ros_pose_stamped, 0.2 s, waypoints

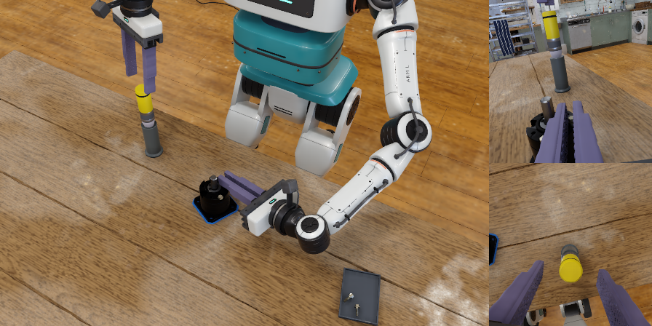R 423 -188 240, 11 -4 -99, -37 -93 0, 70. L 470 64 83, -28 -94 -19, -96 29 0, 8. Base. Camera 1085 457 945, -58 -33 -74, -49 87 0
right_pose: {position: {x: 0.4234, y: -0.1884, z: 0.2404}, orientation: {x: 0.980, y: -0.189, z: 0.059, w: 0.009}}
right_gripper: {position: 0.0705}
left_pose: {position: {x: 0.4703, y: 0.0640, z: 0.0832}, orientation: {x: 0.461, y: -0.620, z: 0.378, w: 0.509}}
left_gripper: {position: 0.0080}
base: {forward: 0.0000, left: 0.0000, turn_left: 0.000}

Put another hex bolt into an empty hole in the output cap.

right_pose: {position: {x: 0.4235, y: -0.1887, z: 0.2411}, orientation: {x: 0.980, y: -0.189, z: 0.059, w: 0.009}}
left_pose: {position: {x: 0.4702, y: 0.0640, z: 0.0838}, orientation: {x: 0.462, y: -0.621, z: 0.378, w: 0.508}}
left_gripper: {position: 0.0130}
base: {forward: 0.0000, left: 0.0001, turn_left: 0.000}
